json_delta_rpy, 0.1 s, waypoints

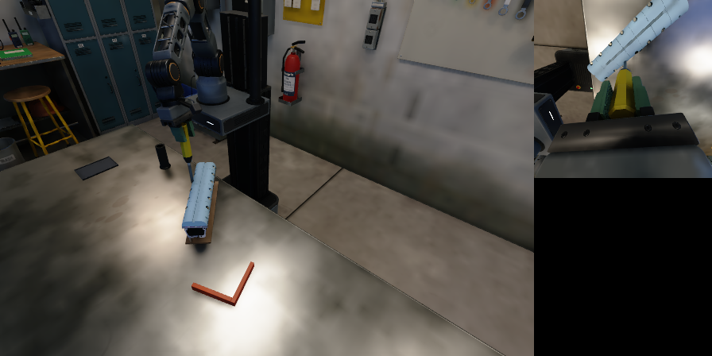R 434 328 1047, -4 20 -98, 97 26 1, 30. Base. Camera 835 1017 1476, -60 -51 -62, -66 75 2

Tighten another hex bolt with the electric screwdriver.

{"arm": {"position": {"x": 0.0, "y": 0.1, "z": -3.6}, "rotation": {"roll": 0.1, "pitch": 0.1, "yaw": 0.4}, "grip": 0.16}}
